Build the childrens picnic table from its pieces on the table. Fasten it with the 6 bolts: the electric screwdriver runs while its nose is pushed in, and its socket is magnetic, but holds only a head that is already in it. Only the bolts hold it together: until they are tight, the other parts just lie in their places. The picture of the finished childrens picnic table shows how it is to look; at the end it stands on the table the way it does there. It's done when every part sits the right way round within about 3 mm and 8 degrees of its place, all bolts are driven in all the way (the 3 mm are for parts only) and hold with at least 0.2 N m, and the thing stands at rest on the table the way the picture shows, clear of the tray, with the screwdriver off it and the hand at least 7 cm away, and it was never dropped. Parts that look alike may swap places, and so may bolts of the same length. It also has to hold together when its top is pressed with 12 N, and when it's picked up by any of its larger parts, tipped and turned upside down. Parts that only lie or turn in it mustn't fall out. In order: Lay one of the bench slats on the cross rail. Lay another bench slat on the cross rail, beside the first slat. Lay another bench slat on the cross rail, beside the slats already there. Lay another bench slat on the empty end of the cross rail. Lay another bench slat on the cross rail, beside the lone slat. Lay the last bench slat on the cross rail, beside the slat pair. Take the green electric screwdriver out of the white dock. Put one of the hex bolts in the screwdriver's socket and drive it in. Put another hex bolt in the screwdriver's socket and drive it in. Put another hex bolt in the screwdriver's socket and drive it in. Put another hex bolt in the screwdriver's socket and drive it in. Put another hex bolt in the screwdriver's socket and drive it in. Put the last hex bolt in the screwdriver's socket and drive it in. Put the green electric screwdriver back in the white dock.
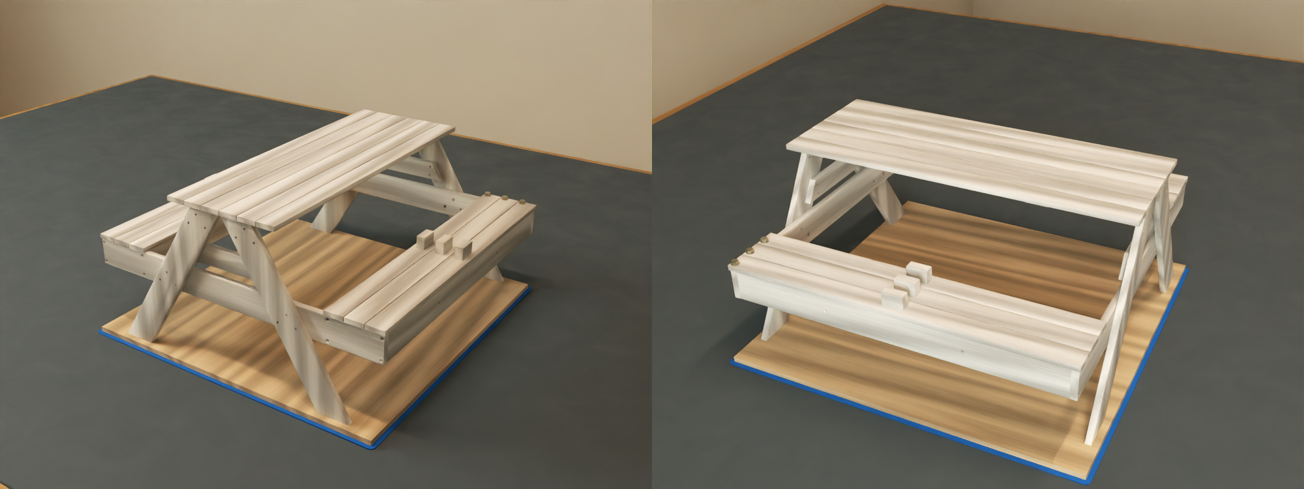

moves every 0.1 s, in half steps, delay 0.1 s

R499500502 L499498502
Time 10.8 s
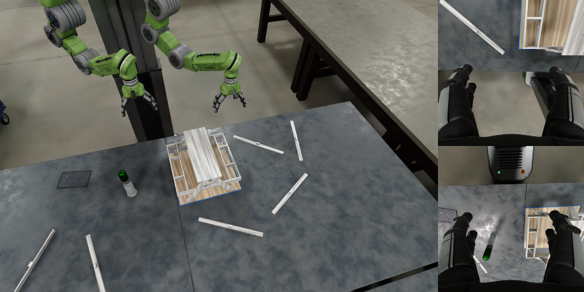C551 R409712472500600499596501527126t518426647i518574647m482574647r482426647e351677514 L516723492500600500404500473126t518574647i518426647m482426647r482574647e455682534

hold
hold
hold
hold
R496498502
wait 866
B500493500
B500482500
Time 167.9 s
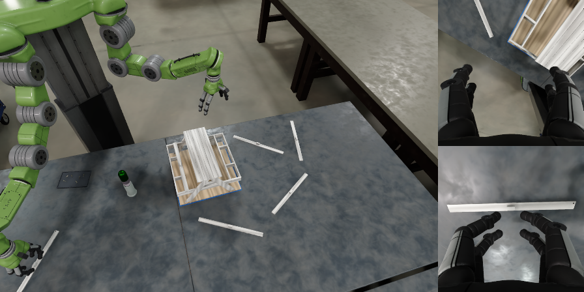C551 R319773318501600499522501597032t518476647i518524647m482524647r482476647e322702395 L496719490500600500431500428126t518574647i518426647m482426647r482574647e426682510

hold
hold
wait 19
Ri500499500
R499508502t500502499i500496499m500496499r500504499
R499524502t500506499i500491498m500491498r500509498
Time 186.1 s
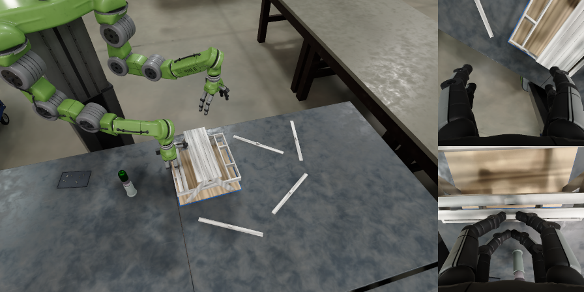C551 R446757424499600501529502404012t518486646i518514646m482505646r482494646e371693439 L497719490500600500431500428126t518574647i518426647m482426647r482574647e426682510

R499508502
R499504502
R499502502
R499502502
hold
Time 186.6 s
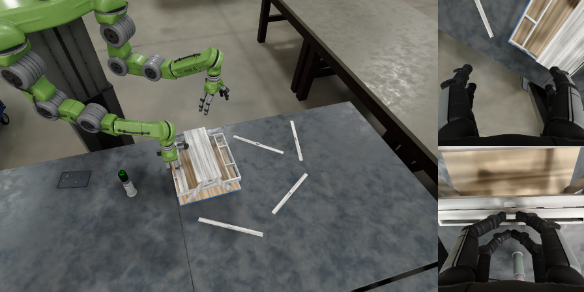C551 R447759424499600501529502404012t518486646i518514646m482505646r482494646e372694439 L497719491500600500431500428126t518574647i518426647m482426647r482574647e426682510

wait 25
Rt500508497i500487495m500488494r500512494
Rt500503499i500495498m500495498r500505498
Rt500499500i500501500m500501500r500499500
Rt500499500m500501500r500499500
Rt500498500i500502500m500502500r500498500
Rt500498500i500502500m500502500r500498500
Rt500498500i500502500
hold
Rm500501500r500499500
Rt500499500m500501500r500499500
R496496499
R496492499t500497500i500502500m500508500r500492500
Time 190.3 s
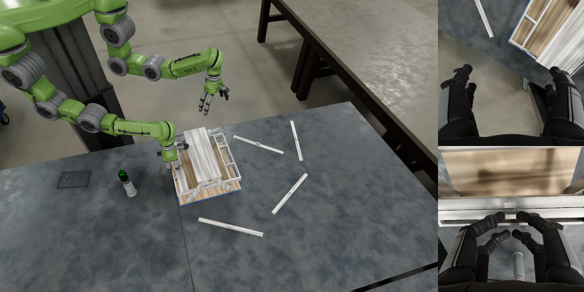C551 R447759425499600501529502404020t518482647i518518646m482509646r482490646e372694439 L497719491500600500431500428126t518574647i518426647m482426647r482574647e426682510

R497490500t500499500m500508500
R497486500t500496500i500504500m500511500r500490500
R497482500t500499500i500501501m500506501
R497480500t500496500i500504501m500507501r500493501
R497480500
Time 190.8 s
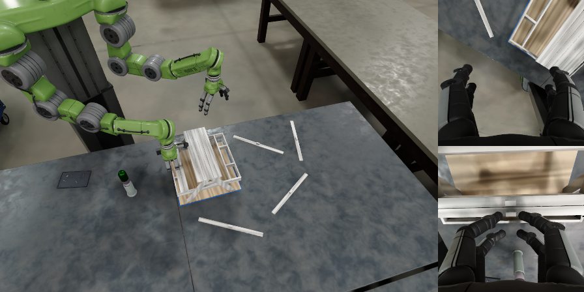C551 R447757425499600501529502404027t518478647i518521646m482519646r482481646e371693439 L497719491500600500431500428126t518574647i518426647m482426647r482574647e426682510

R497484500t500498500m500504500
hold
Rr500499500
hold
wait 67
R498486499
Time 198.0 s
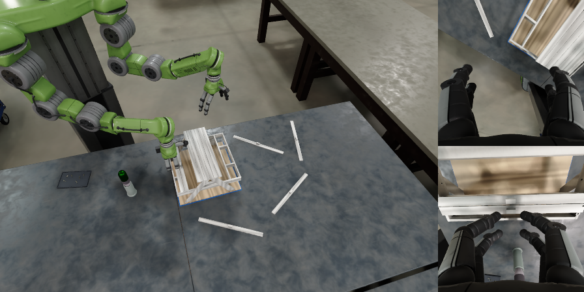C551 R447754425499600501529502404032t518476647i518524647m482524647r482476647e371692439 L497719491500600500431500428126t518574647i518426647m482426647r482574647e426682510

R498470499
R498452499
R497442500
R497434500
R496434502
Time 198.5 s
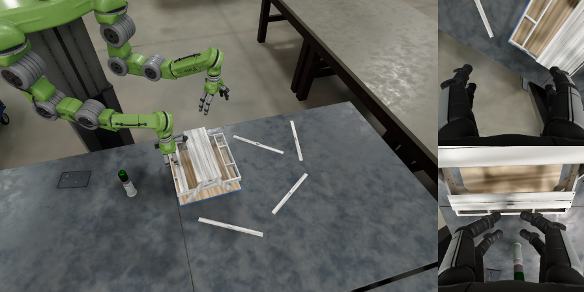C551 R447744424499600501529502404032t518476647i518524647m482524647r482476647e372689439 L497719490500600500431500428126t518574647i518426647m482426647r482574647e426682510

R497442500502500501500
R496454499
R496472499
hold
hold
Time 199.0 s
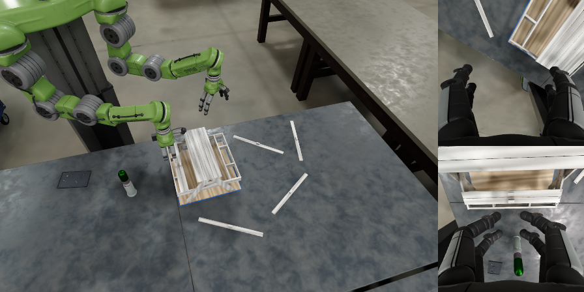C551 R446733424499600502529502404032t518476647i518524647m482524647r482476647e372682439 L497719491500600500431500428126t518574647i518426647m482426647r482574647e426682510

hold
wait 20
B495503500
B484509500
B470517500
R494494511 B459523500
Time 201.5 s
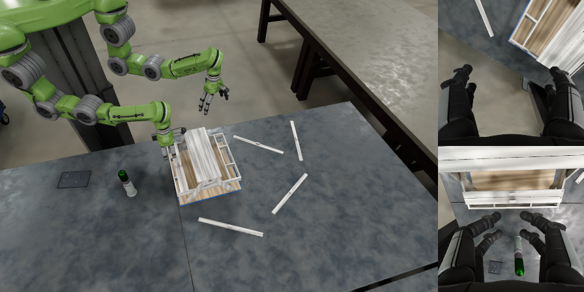C551 R446733426498600503529503404032t518476647i518524647m482524647r482476647e372682442 L496719492500600501431500428126t518574647i518426647m482426647r482574647e425682513

B451528501
B449529501
B453527501
B462522500
B474515500
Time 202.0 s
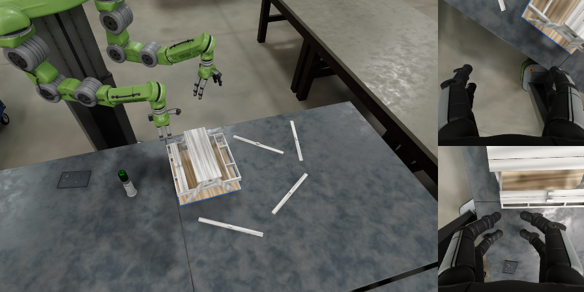C551 R438732455499600501529502404032t518476647i518524647m482524647r482476647e364682467 L488718521500600499431500428126t518574647i518426647m482426647r482574647e418682539

B489507500
B500503500
B505506500
B507511500
B510518500
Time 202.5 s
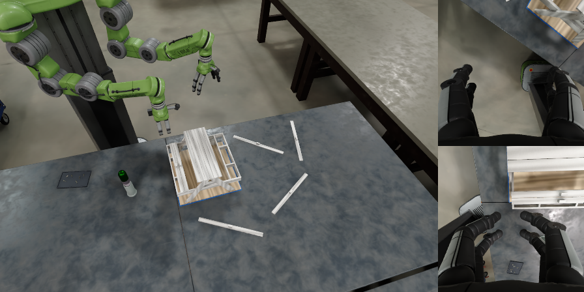C551 R437733460499600502529503404032t518476647i518524647m482524647r482476647e363682475 L487718526500600500431500428126t518574647i518426647m482426647r482574647e417682546

B513523500
B516528500
B518532500
B521537500
B524541500
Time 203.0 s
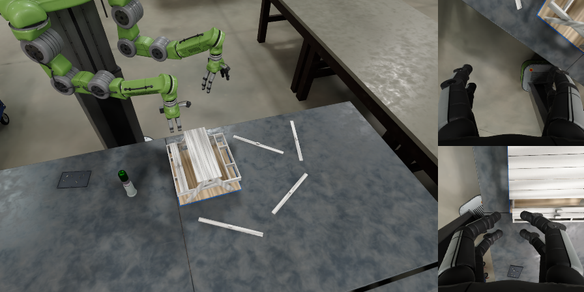C551 R450733465499600502529502404032t518476647i518524647m482524647r482476647e377682479 L500718531500600500431500428126t518574647i518426647m482426647r482574647e430682550

B526545500
B528549500
B530553500
B532555500
B534558500
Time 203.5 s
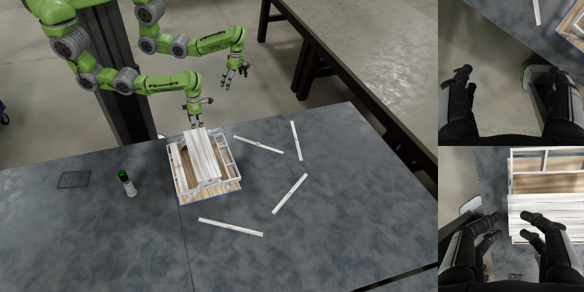C551 R476733472499600502529502404032t518476647i518524647m482524647r482476647e403682486 L526718538500600500431500428126t518574647i518426647m482426647r482574647e456682558

B535561500
B536563500
B537564500
B538565500
B538566500
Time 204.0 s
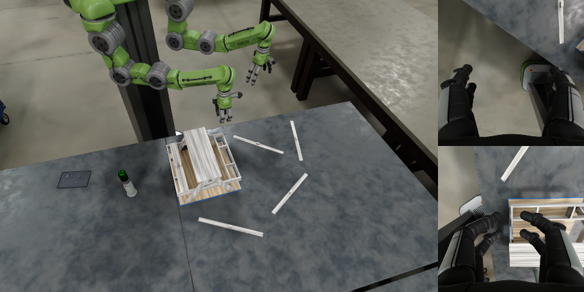C551 R511733482498600502529502404032t518476647i518524647m482524647r482476647e437682496 L561719548500600500431500428126t518574647i518426647m482426647r482574647e491682568

B538566500
B538566500
B538566500
B537565500
B537564500
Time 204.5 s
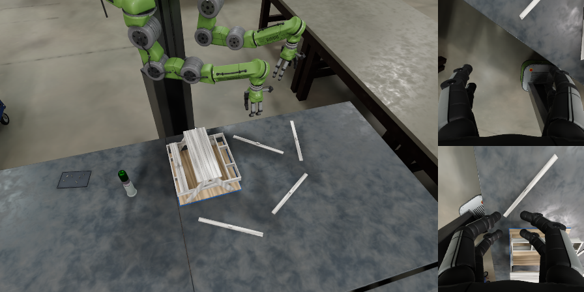C551 R549733493498600502529502404032t518476647i518524647m482524647r482476647e475682507 L599719559500600500431500428126t518574647i518426647m482426647r482574647e528682579

B536561500
B535559500
B532557500
B531554500
B529551500
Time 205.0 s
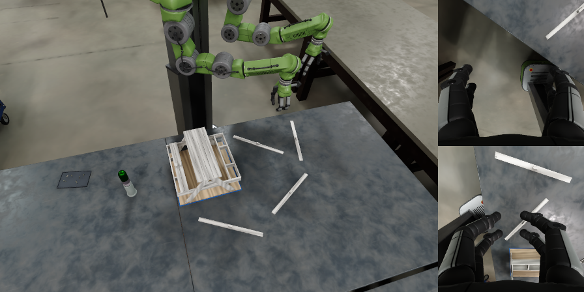C551 R584733503498600502529502404032t518476647i518524647m482524647r482476647e509682517 L634719569500600500431500428126t518574647i518426647m482426647r482574647e563682589

B527547500
B525543500
B523539500
B520535500
B517530500
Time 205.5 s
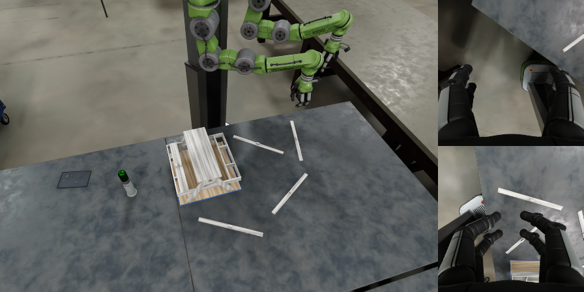C551 R610733511498600502529502404032t518476647i518524647m482524647r482476647e535682525 L660719577500600500431500428126t518574647i518426647m482426647r482574647e589682596

B515525500
B512520500
B509515500
B505510500
B502505500
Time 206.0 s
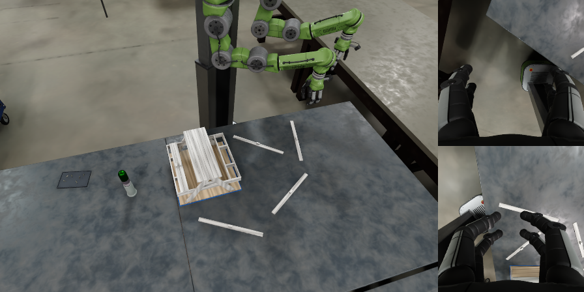C551 R623733515498600502529502404032t518476647i518524647m482524647r482476647e549682529 L673719581500600500431500428126t518574647i518426647m482426647r482574647e602682600

hold
hold
hold
hold
hold
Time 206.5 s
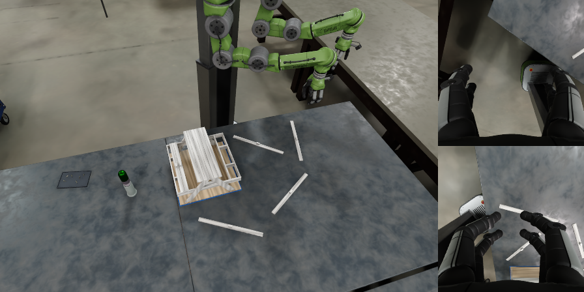C551 R624733515499600502529502404032t518476647i518524647m482524647r482476647e550682529 L674718581500600500431500428126t518574647i518426647m482426647r482574647e604682601

hold
hold
hold
hold
hold
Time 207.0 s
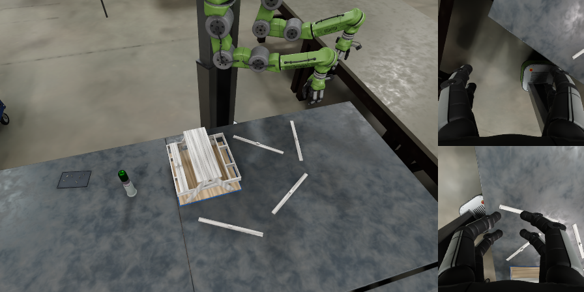C551 R624733515498600502529502404032t518476647i518524647m482524647r482476647e550682529 L674719581500600500431500428126t518574647i518426647m482426647r482574647e604682601

hold
hold
hold
R497502498500508500500
R495506494500524500500e498496496
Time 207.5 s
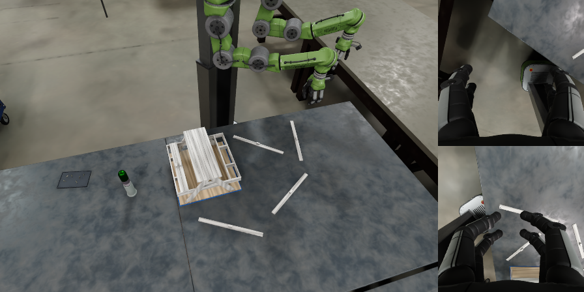C551 R624733515498600502529502404032t518476647i518524647m482524647r482476647e550682529 L674719581500600500431500428126t518574647i518426647m482426647r482574647e604682601

R493512490500540500500
R492516487498552499500
R492522484498558499500
R493520482498562499500
R492522484500562500500
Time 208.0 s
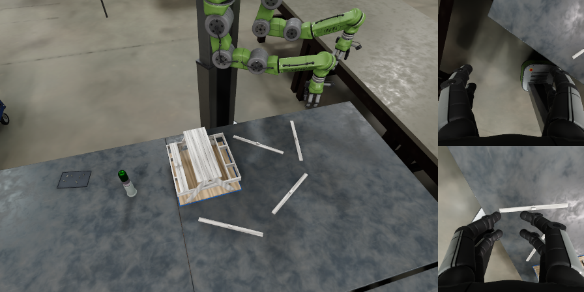C551 R623737512499600502488502401032t518476647i518524647m482524647r482476647e549685528 L674719581500600500431500428126t518574647i518426647m482426647r482574647e604682601

R492522484500562500500
R492522484500562500500
R494522485498564499500
R494522485498562499500
R492522487500562500500
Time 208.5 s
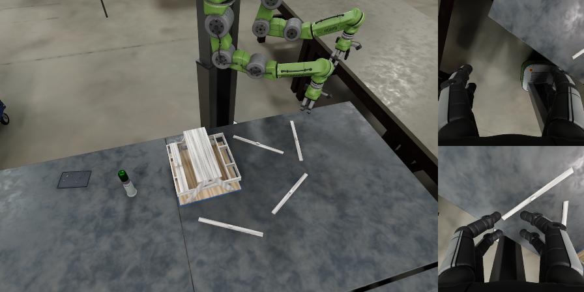C551 R623743508501600502437502422032t518476647i518524647m482524647r482476647e548690527 L674719581500600500431500428126t518574647i518426647m482426647r482574647e604682601

R492520484500562500500
R492520484498562499500
R494520485498562499500
R494522485500564500500
R494522485500564500500
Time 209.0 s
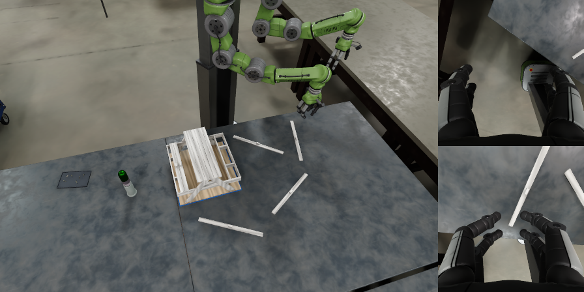C551 R622749504501600501406502467032t518476647i518524647m482524647r482476647e547695526 L674719581500600500431500428126t518574647i518426647m482426647r482574647e604682601

R494524485500562500500
R494522485500562500500
R494520485500562500500
R492522484500562500500
R493522482498562499500
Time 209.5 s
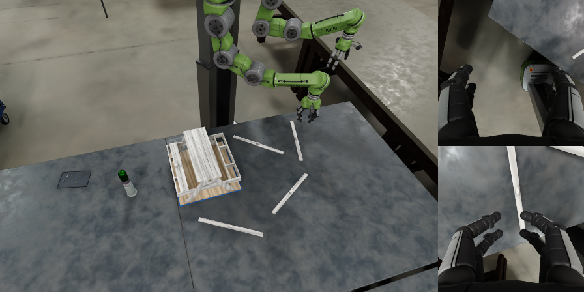C551 R621755500501600501402501522032t518476647i518524647m482524647r482476647e547699524 L674719581500600500431500428126t518574647i518426647m482426647r482574647e604682601

R493522482498562499500
R492520484500562500500
R492522487500562500500
R492522487500564500500
R492522487500564500500
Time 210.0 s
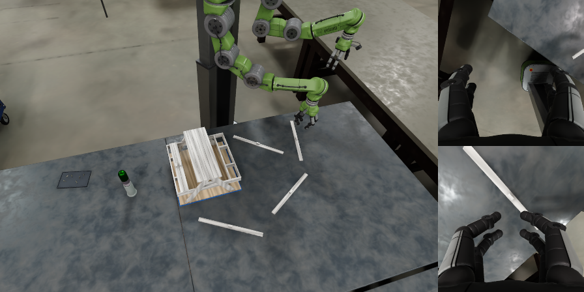C551 R620761496501600500428501570032t518476647i518524647m482524647r482476647e547702523 L674719581500600500431500428126t518574647i518426647m482426647r482574647e604682601

R492522487500562500500
R494524488500562500500
R495524486500562500500
R494522488500558500500
R496518489500552500500
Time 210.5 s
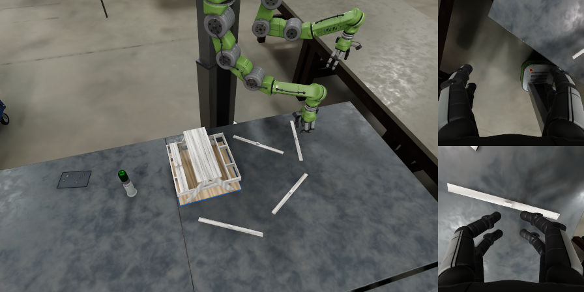C551 R619767492500600500476501597032t518476647i518524647m482524647r482476647e547705521 L674719581500600500431500428126t518574647i518426647m482426647r482574647e604682601

R498520493500538500500
R496528495500522500500
R497526498
hold
hold
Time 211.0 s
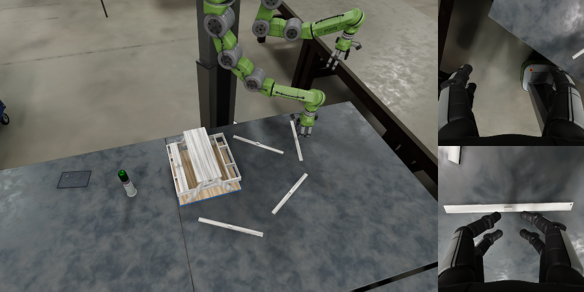C551 R619774491500600500500500600032t518476647i518524647m482524647r482476647e547706520 L674719581500600500431500428126t518574647i518426647m482426647r482574647e604682601

hold
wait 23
R497500500t500501500i500499500m500499500r500501500
R498510499500502500500
R499524494
R500532493
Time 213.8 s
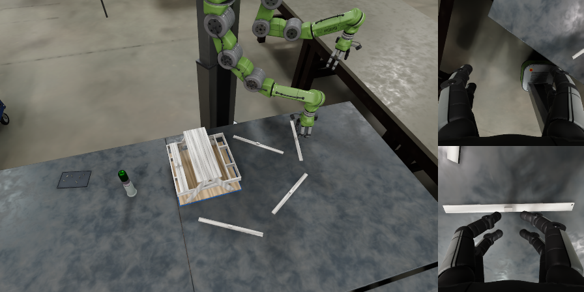C551 R619774491500600500500500600030t518477647i518523647m482523647r482477647e547706520 L674719581500600500431500428126t518574647i518426647m482426647r482574647e604682601

R499534494498500499500
R498526496
R496520499
R496512499
R496510502
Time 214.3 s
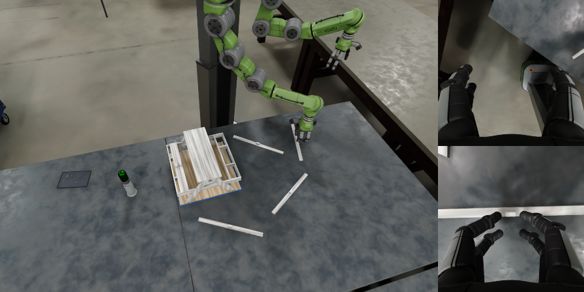C551 R619782490500600499500501600030t518477647i518523647m482523647r482477647e549706520 L674719581500600500431500428126t518574647i518426647m482426647r482574647e604682601

R497506500
hold
hold
Rt500502500i500498500m500498500r500502500
Rt500505500i500494500m500495500r500506500
Rm500495500
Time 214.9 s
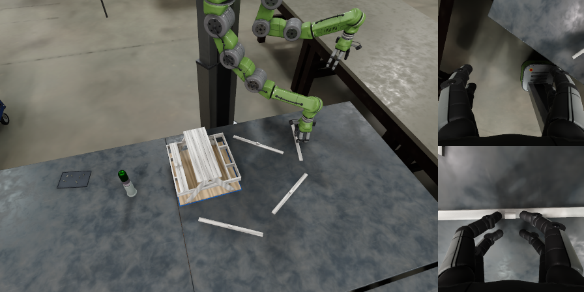C551 R619784490500600499500501600028t518478647i518522647m482522647r482478647e549706520 L674719581500600500431500428126t518574647i518426647m482426647r482574647e604682601

Rt500505500i500494500m500495500r500506500
Rt500505500i500494500m500495500r500506500
Rt500505500i500494500m500495500r500506500
Rt500500499i500494500m500495500r500506500
Rt500499500i500499500m500495500r500506500
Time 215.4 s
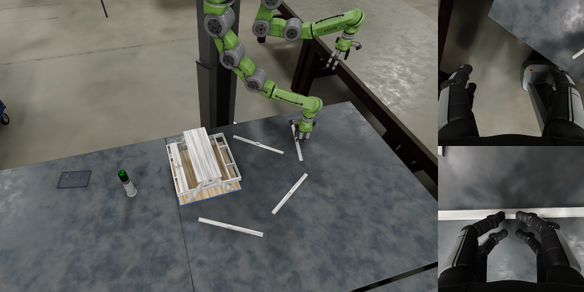C551 R619783490500600499500501600015t518484647i518515647m482515647r482487647e549706520 L674719581500600500431500428126t518574647i518426647m482426647r482574647e604682601

Rm500495500r500506500
Ri500500499m500495500r500506500
Rm500495500r500505500
Rm500494500
Rt500504499i500495499m500497499r500504498
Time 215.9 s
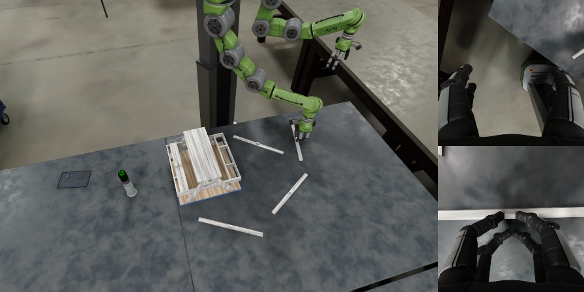C551 R619784490500600499500501600016t518482647i518515647m482508647r482494647e549706520 L674719581500600500431500428126t518574647i518426647m482426647r482574647e604682601

Rt500508497i500489496m500491495r500510495
Rt500512495i500483493m500486492r500516491
Rt500512495i500482492m500485491r500517491
Rm500485492
hold
Ri500483493m500485493
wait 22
R497494500
R497474500500502500500
R497452500500504500500
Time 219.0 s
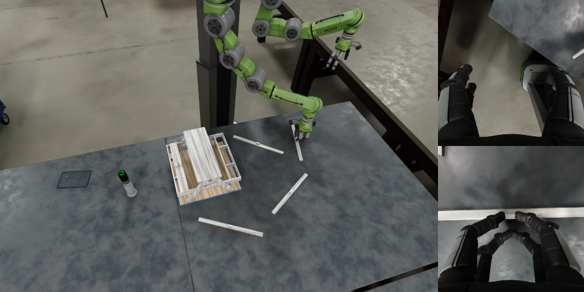C551 R619783490500600499500501600013t518484646i518513646m482507646r482496646e548706520 L674719581500600500431500428126t518574647i518426647m482426647r482574647e604682601

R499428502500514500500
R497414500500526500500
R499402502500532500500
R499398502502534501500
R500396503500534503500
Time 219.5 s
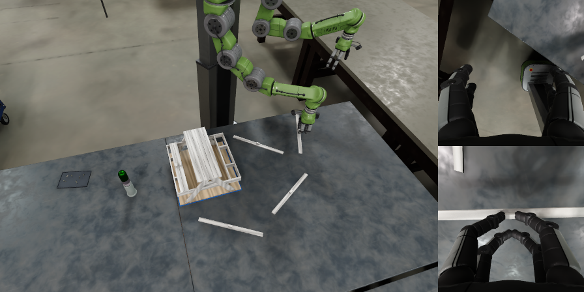C551 R619765490501600499516501599012t518484646i518513646m482507646r482496646e547705520 L674719581500600500431500428126t518574647i518426647m482426647r482574647e604682601

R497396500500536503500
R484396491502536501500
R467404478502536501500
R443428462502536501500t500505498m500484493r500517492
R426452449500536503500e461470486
